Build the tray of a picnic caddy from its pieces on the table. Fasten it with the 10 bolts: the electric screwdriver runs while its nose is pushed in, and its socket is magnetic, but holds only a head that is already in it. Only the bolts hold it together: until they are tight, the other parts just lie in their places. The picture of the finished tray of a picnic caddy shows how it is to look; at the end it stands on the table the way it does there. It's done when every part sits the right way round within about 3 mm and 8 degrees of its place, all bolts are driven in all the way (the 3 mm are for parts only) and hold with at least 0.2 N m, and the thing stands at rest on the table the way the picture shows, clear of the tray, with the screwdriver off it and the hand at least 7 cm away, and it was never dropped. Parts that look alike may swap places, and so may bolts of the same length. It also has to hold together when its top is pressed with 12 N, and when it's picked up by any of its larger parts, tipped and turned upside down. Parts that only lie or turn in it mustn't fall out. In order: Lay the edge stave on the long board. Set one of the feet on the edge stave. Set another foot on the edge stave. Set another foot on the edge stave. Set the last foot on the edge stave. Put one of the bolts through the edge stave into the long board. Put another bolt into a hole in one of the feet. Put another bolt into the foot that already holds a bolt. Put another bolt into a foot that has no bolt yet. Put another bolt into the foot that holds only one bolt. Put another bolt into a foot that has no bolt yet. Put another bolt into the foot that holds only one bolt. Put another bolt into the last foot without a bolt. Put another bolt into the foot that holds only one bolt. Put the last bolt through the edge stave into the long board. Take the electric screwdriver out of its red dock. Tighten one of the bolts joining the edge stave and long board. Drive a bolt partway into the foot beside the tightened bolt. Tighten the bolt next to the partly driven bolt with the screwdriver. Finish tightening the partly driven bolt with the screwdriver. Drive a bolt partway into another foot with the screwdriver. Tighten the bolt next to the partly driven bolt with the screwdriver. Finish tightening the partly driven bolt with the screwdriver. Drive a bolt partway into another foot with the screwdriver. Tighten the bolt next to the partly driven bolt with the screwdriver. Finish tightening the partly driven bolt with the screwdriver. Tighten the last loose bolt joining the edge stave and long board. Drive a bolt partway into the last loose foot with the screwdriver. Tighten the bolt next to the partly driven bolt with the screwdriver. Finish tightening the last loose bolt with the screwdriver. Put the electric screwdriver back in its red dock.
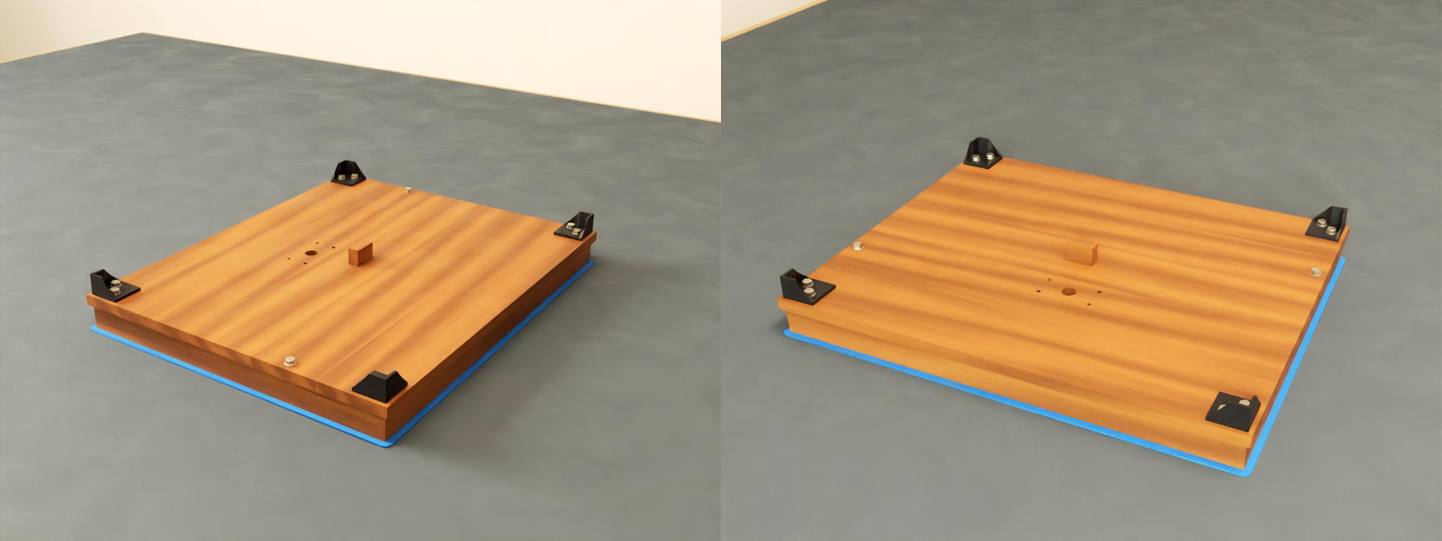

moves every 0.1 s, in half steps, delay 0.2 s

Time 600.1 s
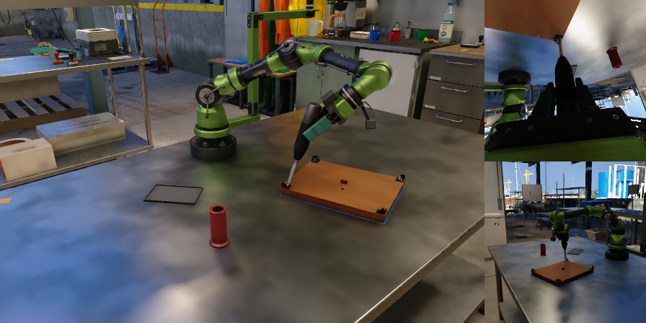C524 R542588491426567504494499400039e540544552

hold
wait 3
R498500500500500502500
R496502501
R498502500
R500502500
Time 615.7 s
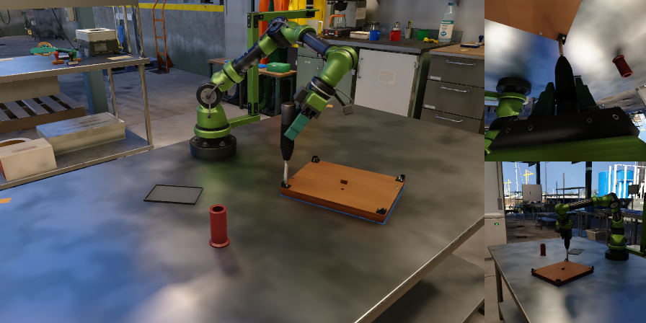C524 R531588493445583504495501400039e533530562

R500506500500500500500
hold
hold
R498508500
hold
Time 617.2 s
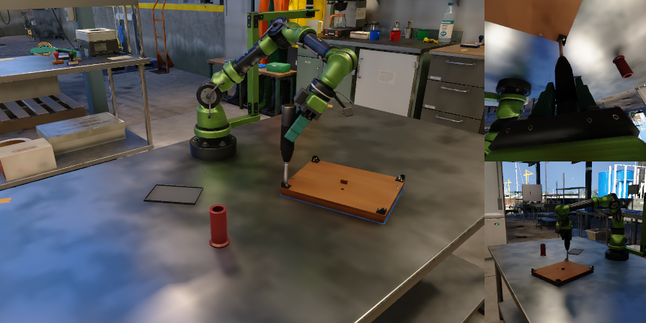C524 R531590493445583503494500400039e533530562

hold
R498508500
hold
hold
R500506500
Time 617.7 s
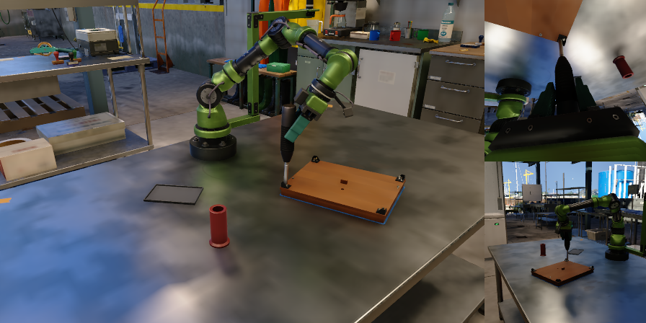C524 R531590493445583503494500400039e533530562

hold
hold
hold
hold
R498506500
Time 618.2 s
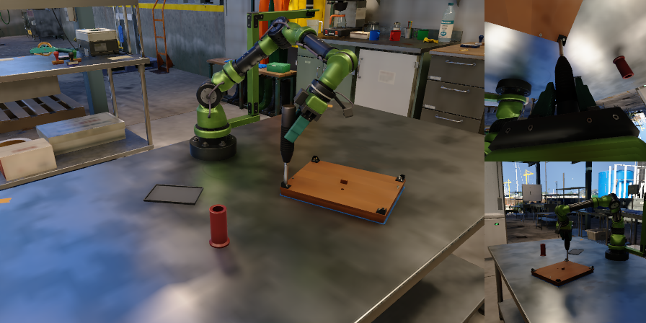C524 R531590493445583503494501400039e533530562

hold
R500506500
hold
hold
hold
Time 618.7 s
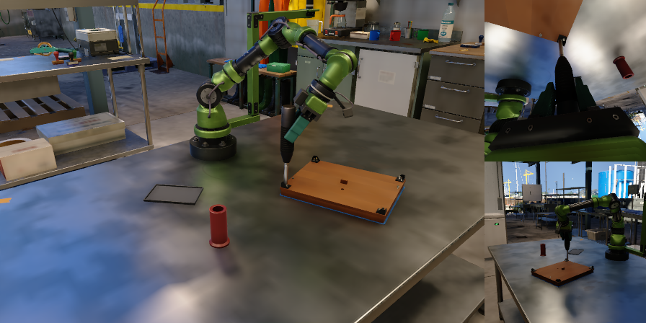C524 R531590493445583503494501400039e533530562

R500508502
hold
R500508500
hold
hold
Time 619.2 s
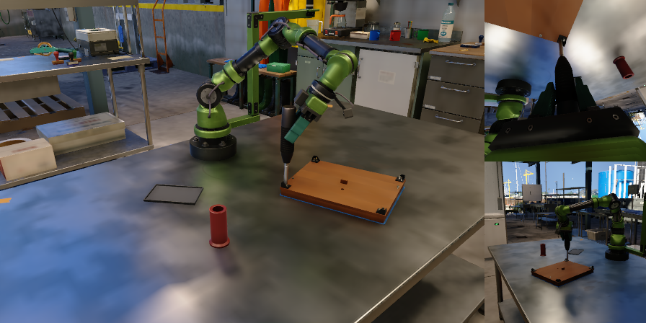C524 R531590494445583503495500400039e533530562

hold
hold
hold
hold
hold
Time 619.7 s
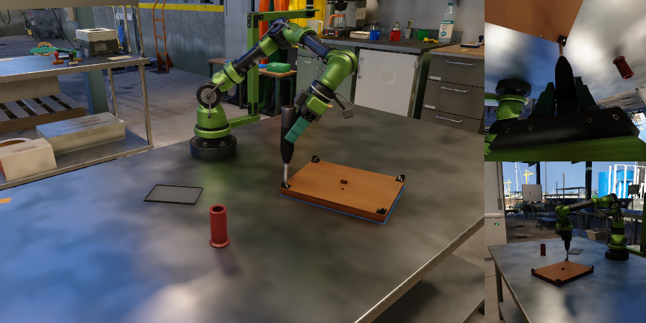C524 R531591493445583503495500400039e533530562

hold
hold
hold
hold
R500502502500496500500
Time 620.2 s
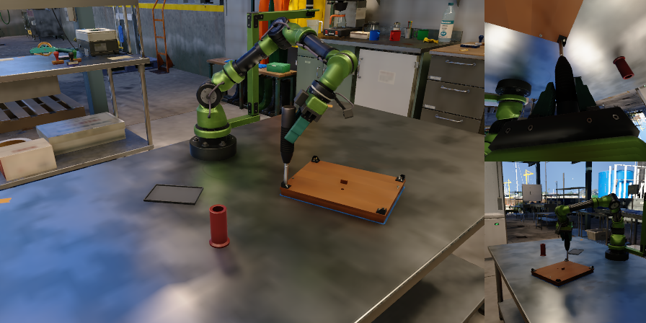C524 R531591493445583503495500400039e533530562

R500494502500492500500
R500490500500494500500
R500492500
R500488500500506500500
R500486500500516500500
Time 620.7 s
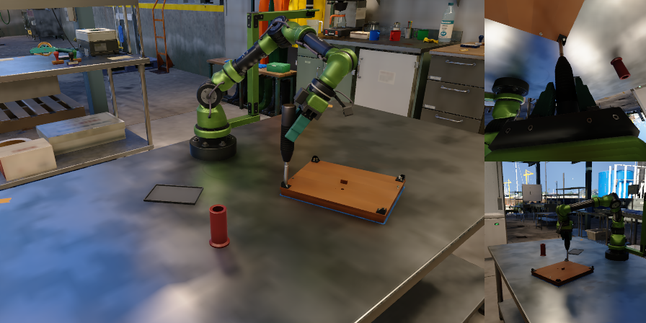C524 R531590494445583501498500400039e533530564

R500486498
R500482498500498502500
R500484500500494500500
R500490500500496500500
hold
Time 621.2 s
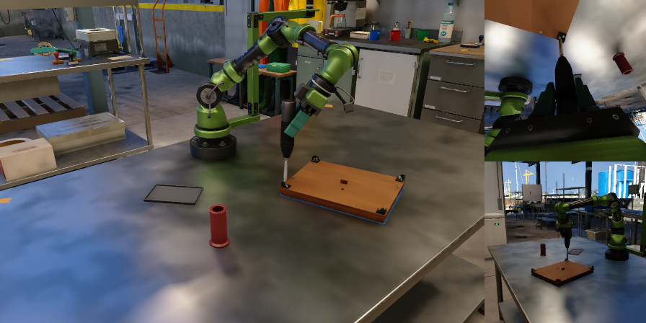C524 R531586493445583504493500400039e532529562

hold
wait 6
R502500498
R502504491
R506508487
R504508489
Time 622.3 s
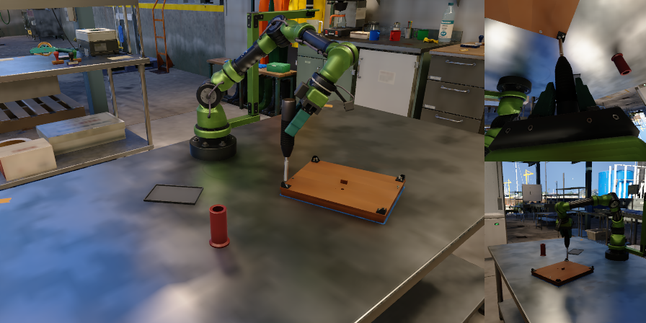C524 R531586493445583503494500400039e532529561

R501506494
R499502496
R500500498
R500502498
R500504500
